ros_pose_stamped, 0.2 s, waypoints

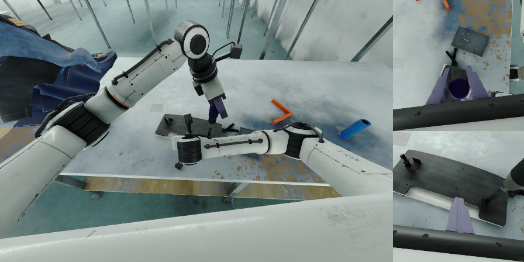R 470 -31 25, 64 -10 -76, -15 -99 0, 0. L 478 -137 182, 6 -41 -91, -99 -10 -2, 37. Base. Head -6 54. Camera 143 -8 528, 59 -6 -81, -10 -99 0
right_pose: {position: {x: 0.4697, y: -0.0313, z: 0.0254}, orientation: {x: 0.936, y: -0.073, z: 0.344, w: 0.025}}
right_gripper: {position: 0.0000}
left_pose: {position: {x: 0.4777, y: -0.1374, z: 0.1815}, orientation: {x: 0.722, y: -0.658, z: 0.165, w: 0.135}}
left_gripper: {position: 0.0368}
base: {forward: 0.0000, left: 0.0000, turn_left: 0.000}
head: {pan: -0.105, tilt: 0.942}

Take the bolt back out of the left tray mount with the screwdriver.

right_pose: {position: {x: 0.4696, y: -0.0312, z: 0.0252}, orientation: {x: 0.936, y: -0.073, z: 0.344, w: 0.025}}
left_pose: {position: {x: 0.4804, y: -0.1325, z: 0.1825}, orientation: {x: 0.723, y: -0.655, z: 0.163, w: 0.147}}
left_gripper: {position: 0.0268}
base: {forward: 0.0000, left: 0.0001, turn_left: 0.000}
